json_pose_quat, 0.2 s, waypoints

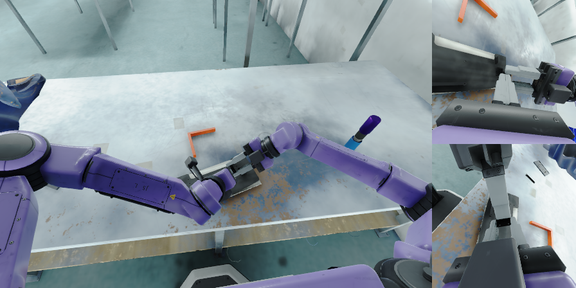R 442 -112 131, -4 79 -62, 75 44 50, 29. L 424 -89 143, 66 -44 -61, 4 -79 61, 0. Base. Camera 125 -10 676, 61 -8 -78, -14 -99 0
{"right": {"position": [0.442, -0.112, 0.131], "rotation": [0.197, -0.359, -0.824, -0.390], "gripper": 0.029}, "left": {"position": [0.424, -0.089, 0.143], "rotation": [0.294, 0.888, 0.133, 0.327], "gripper": 0.000}, "base": [0.000, 0.000, 0.000]}

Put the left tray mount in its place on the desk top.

{"right": {"rotation": [0.196, -0.359, -0.824, -0.391], "gripper": 0.039}, "left": {"position": [0.423, -0.088, 0.144], "rotation": [0.294, 0.889, 0.134, 0.325]}, "base": [0.000, 0.000, -0.001]}
